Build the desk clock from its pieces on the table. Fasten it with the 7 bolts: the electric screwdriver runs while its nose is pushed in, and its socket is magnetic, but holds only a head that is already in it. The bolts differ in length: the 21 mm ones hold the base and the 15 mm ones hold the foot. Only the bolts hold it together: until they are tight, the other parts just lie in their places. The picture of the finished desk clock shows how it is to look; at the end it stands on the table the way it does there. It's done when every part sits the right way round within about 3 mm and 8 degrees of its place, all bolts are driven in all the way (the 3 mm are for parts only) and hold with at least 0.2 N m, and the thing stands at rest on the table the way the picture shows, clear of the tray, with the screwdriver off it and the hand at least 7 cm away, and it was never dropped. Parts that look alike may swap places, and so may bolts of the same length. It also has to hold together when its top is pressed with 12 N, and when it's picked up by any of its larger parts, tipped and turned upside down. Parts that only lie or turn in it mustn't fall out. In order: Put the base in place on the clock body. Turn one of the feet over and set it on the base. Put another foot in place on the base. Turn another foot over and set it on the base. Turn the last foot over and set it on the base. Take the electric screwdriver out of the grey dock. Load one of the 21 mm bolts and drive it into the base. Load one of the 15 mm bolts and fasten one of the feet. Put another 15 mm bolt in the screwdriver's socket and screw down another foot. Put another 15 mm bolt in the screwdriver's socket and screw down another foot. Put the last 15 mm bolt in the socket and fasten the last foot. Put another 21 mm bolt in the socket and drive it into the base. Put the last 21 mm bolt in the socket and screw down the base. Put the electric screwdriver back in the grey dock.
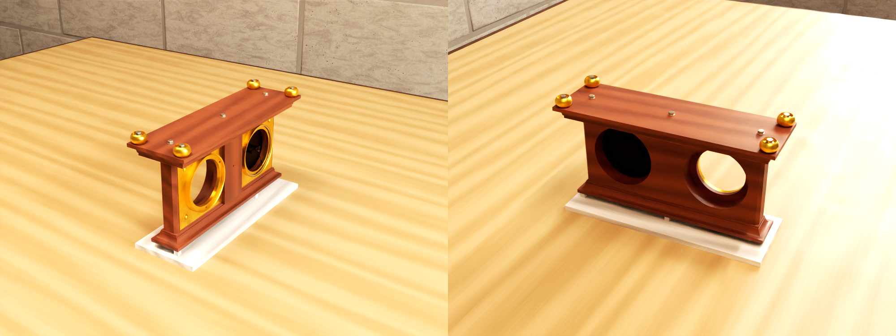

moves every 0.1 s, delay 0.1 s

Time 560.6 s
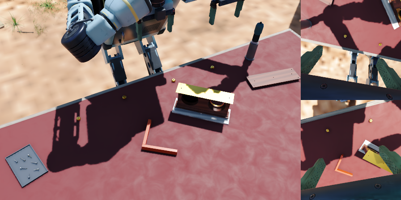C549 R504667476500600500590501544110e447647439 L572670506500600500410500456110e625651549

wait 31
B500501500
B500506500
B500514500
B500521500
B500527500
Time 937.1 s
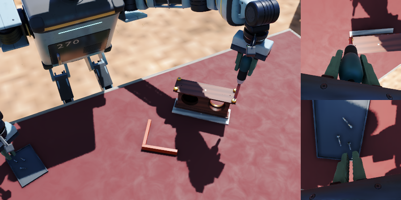C549 R376737391500600501449501414008e308678428 L577672432499600498417500556034e547642500

hold
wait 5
L500500501
L501502504
L501504506
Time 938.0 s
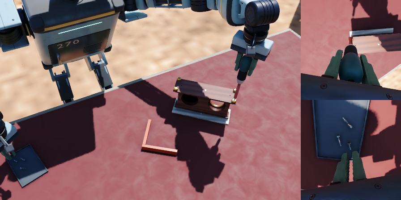C549 R376737391500600501449501414008e308678428 L577672433499600498417501556034e548642500

L501504505
L501503503
L500502502
hold
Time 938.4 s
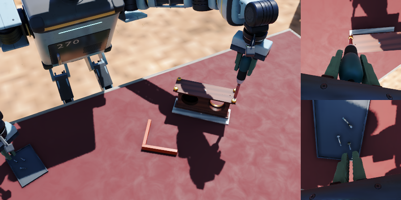C549 R376737391500600501449501414008e308678428 L577674434499600497417501556034e550643503

hold
L499501501
L499501500
L499500499
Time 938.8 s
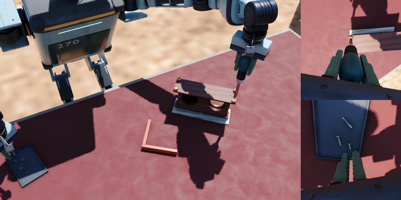C549 R376737391500600501449501414008e308678428 L577674435500600497417501556034e550643504

L500500498
L501500499
hold
L501500500
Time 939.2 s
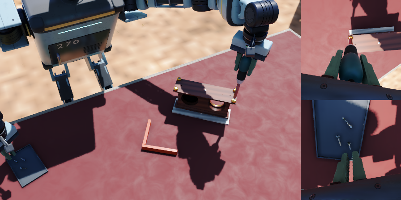C549 R376737391500600501449501414008e308678428 L577674434499600498417500556034e549643503

L502500501
L501500501
L499500502
hold
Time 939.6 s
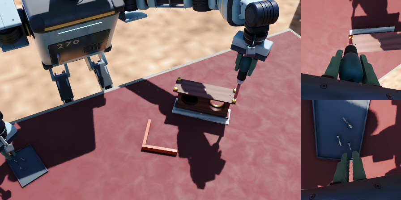C549 R376737391500600501449501414008e308678428 L577674435499600498417500556034e550643503

L499499500
L499500498
hold
L500500500
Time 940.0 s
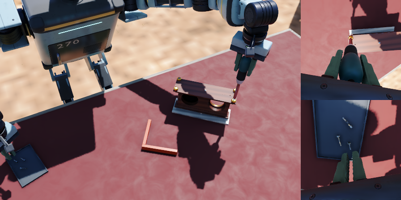C549 R376737391500600501449501414008e308678428 L577674435499600498417500556034e550644503

hold
hold
hold
hold
Le500532485
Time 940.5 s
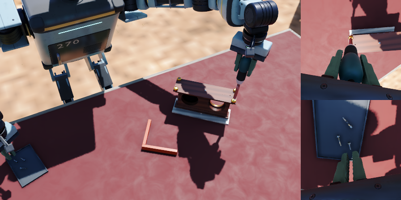C549 R376737391500600501449501414008e308678428 L577675435499600498417501556034e550644503

hold
hold
R500498499499500500500
hold
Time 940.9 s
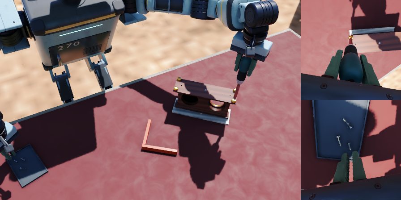C549 R376737391500600501449501414008e308679428 L577674435499600498417500555034e550652500

hold
hold
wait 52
L500500500
L500501500
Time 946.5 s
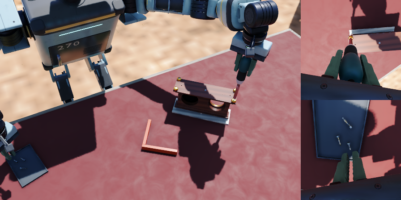C549 R376737391500600500449500414008e308679428 L577675435499600498417501556034e550652500

L500503500
L501503500e500497501
Re500500500 L502503499
L501501500
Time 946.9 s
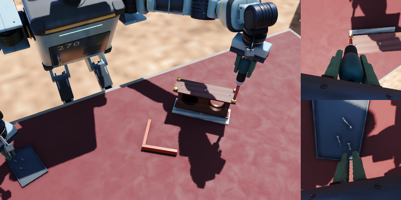C549 R376737391500600500449500414008e307680428 L577676434499600498417500556034e550652500

L500501501
hold
L499501502
L499502501
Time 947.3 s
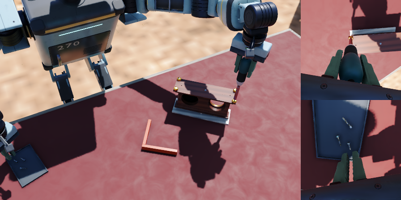C549 R376737391500600500449500414008e308679428 L577676435499600497417501556034e551651502

L499502500
L499501499
L499501498
L500501498
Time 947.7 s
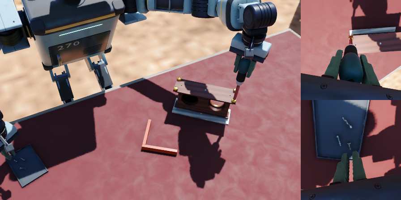C549 R376737391500600500449500414008e308679428 L577676435500600498417501555034e551651502

L501501498500500501500
L501501499
L501501500
hold
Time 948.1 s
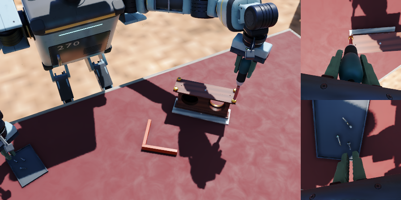C549 R376737391500600500449500414008e308679428 L577676434499600499417500555034e550651500

L500501500
L499501500
hold
hold
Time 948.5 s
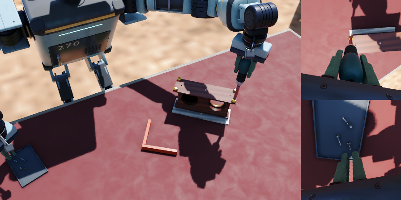C549 R376737391500600500449500414008e308679428 L577676435499600498417500555034e550651501

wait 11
L500503500
L500504500
L500504500
L500504500
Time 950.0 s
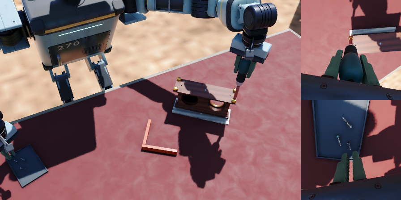C549 R375737391500600500449500414008e308679428 L577676435500600498417501555034e551651501

hold
L500504499
L500505499
hold
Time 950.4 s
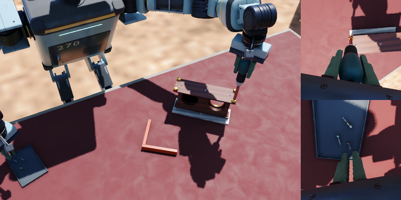C549 R375737391500600500449500414008e308679428 L577677435500600498417501555034e551651501

hold
L500505500
hold
hold
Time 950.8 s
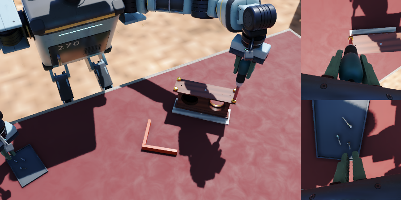C549 R375737391500600500449500414008e308679428 L577677435500600498417501555034e551652501

hold
L501505499
hold
L500505500
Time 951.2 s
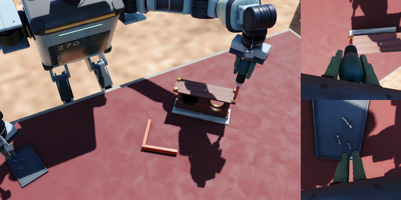C549 R375737391500600500449500414008e308679428 L577677435500600498417501555034e551652501

L500505500
hold
hold
hold
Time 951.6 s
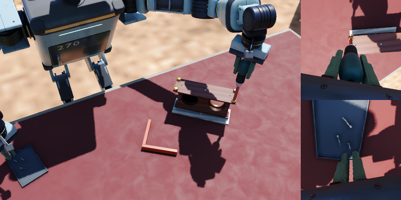C549 R375737391500600500449500414008e308679428 L577678435500600498417501555034e551652502

hold
hold
Le499515493
Re500500500
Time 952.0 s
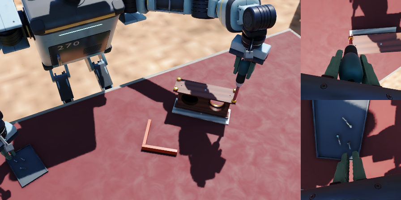C549 R375737391500600500449500414008e308679428 L577677435500600498417501555034e551652502

L500506499e500507498
Re500496500 L501504500
Le500505499
Re500497501 L500504500
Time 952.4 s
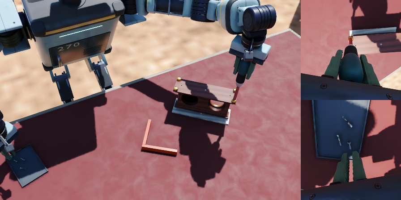C549 R375737391500600500449500414008e307680428 L577677435500600498417501555034e551655500

Le501504499
Re500496500
L501506499
R502501498500501500500
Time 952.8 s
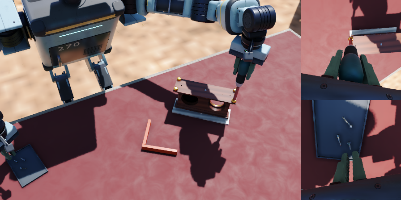C549 R376737391500600500449500414008e307679428 L577678435500600498417501555034e551656500

R503505499500502500500 L500506500
R504505498500503500500
R503504498
R503505498500502500500
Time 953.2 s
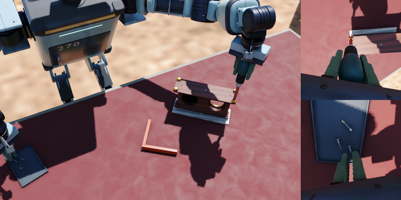C549 R377739391500600500447500415008e308680427 L577679435500600498417501555034e551656501

R503505498500502500500 L501505500
R502505499
R501505499
R501504499
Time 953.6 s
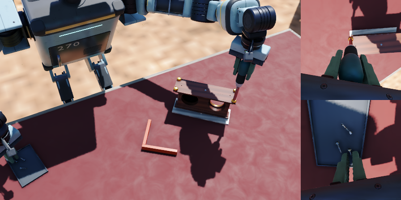C549 R377741390500600501445500416008e309681426 L577679435499600498417501555034e551656501

R500503500 L500505499
R500503500
R500503500
hold
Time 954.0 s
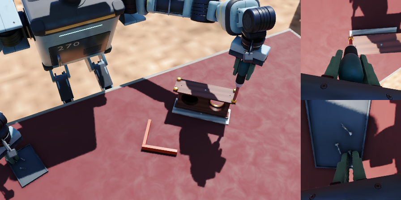C549 R377742390500600500445500416008e309681426 L577679434500600498417501555034e551656500

R500502500 L501505500
R500503500
R500500500
hold
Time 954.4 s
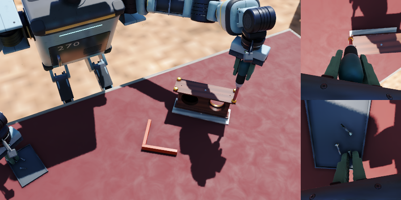C549 R377742390500600500445500416008e309681426 L577679435499600498417501555034e551656501

hold
hold
hold
hold
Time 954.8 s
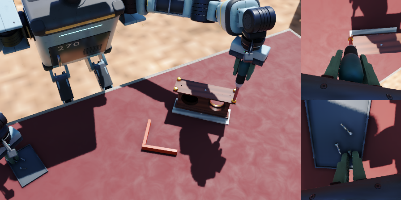C549 R377742390500600500445500416008e309681426 L577679435500600498417501555035e551656501

hold
L500505500
R501500499500501500491
hold
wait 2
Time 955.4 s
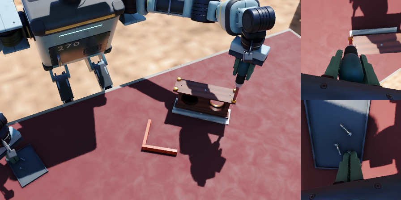C549 R377742390500600500445500417002e309681426 L577679435500600498417501555035e551656501

hold
hold
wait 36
L501505499501499501500
L501503499501496501500
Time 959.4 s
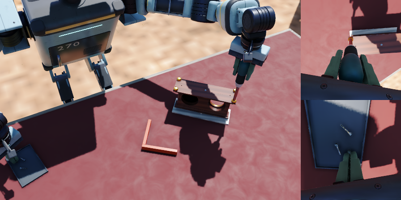C549 R377742390500600500445500417002e309681426 L577679435500600498417501555035e551656501

R500499500 L501500500500495501500
R500494500 L501496501e500494502
R503488500500499500500 L500491500500499500500
R508481501501498498500 L499481500e493480497
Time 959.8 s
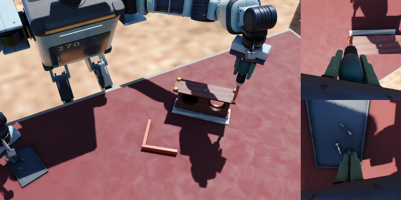C549 R378741390500600500445500417002e309681426 L577678435499600498414500551035e551655500

R516478504503496494500e504496496 L494470499500499500500
R529480508504492490500 L480468497500496500500
R541485510505490487500 L465474493500494500500e496484502
R546492512506489485500 L457488493500493500500e499490505
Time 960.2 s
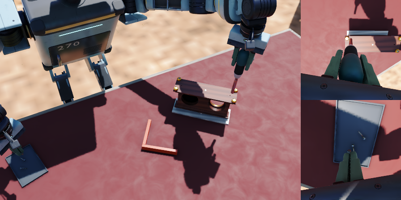C549 R388732393511599505453510412002e311680424 L571667433499600498412500548035e548646499

R547491511505488484500 L452491492500492500500e499488507
R546492513504488484500 L449497493500491500500e497488504
R547491511503489483500 L448497492499492500500
R546496514503490484500 L451504492501492501500
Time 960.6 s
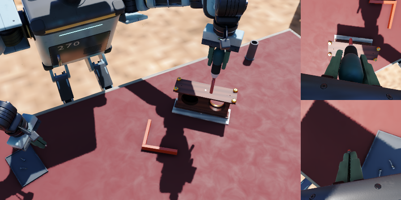C549 R408728398531594516473525407002e319683419 L550664430500600498407501536035e547640501

R548494512502490483500 L450500490500492501500e492495490
R547496513502490483500 L452503491500492501500
R547496513501491483500 L450504492500492500500
R547496512501491483500 L450506492500492500500
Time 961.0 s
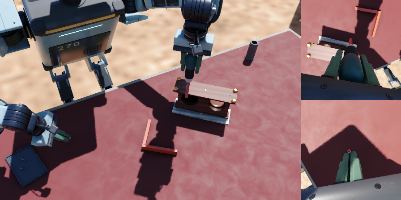C549 R429726404551582526496533406002e328690415 L529665426500600498403500525035e544639497

R547496512500492482500e523516494 L451506491500492500500e486496485
R547496512500492482500 L454508491500492501500
R546496512499492482500 L457511492500493501500
R546496512499493482500 L463516493500494500500
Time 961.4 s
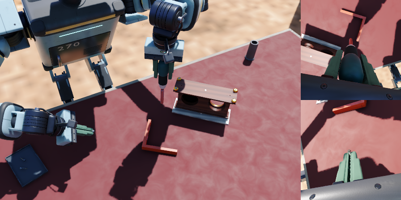C549 R450724409567566534517532407002e338697412 L508669422500600498401500513035e538638490

R546495513499494481500 L471519495500495500500e492503490
R546495512498495481500 L484520497
R546496512497495481500 L493518498500499500500
R546496512497495481500 L498514499500499500500
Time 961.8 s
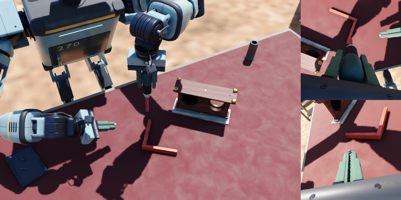C549 R470722415579546540533522408002e351707413 L497677420500600498400500507035e535640486

R543495510498496481500 L500508500
R539495509498497483500 L500503501
R534496509497498485500
R527496507497499487500
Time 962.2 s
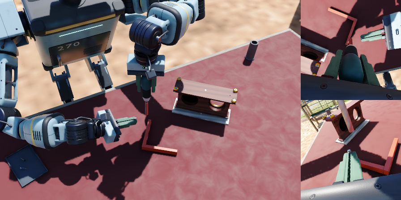C549 R488720419586525544544509410002e367717418 L497681420500600498400500506035e535643485

R520498506499499490500
R513499503499500494500 L500499500
R508499502499500496500
hold
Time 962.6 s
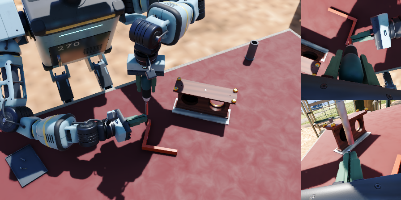C549 R496719421588515544545500411002e376722423 L497681420500600498400500506035e535643485

hold
hold
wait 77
L500500500500501500500
L499502502500508500500
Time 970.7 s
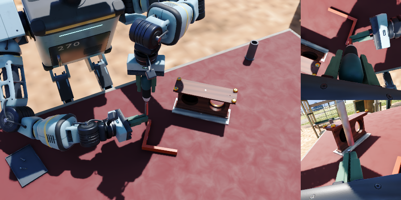C549 R497719422588514545545500411002e377723423 L497681420500600498400500506035e535643485

L499505504500515500500
L499507504500517500500
L499507503500518500500
L499504502500518500500
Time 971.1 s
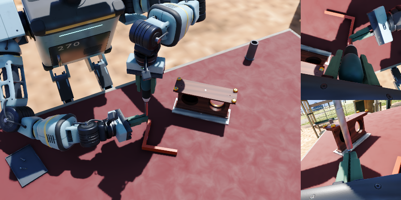C549 R497719422588514545545500411002e377723423 L496683421500600498403500524035e537645485

L499502502500518500500
L500501502500518500500
L500501502500518500500
L499500501500517500500
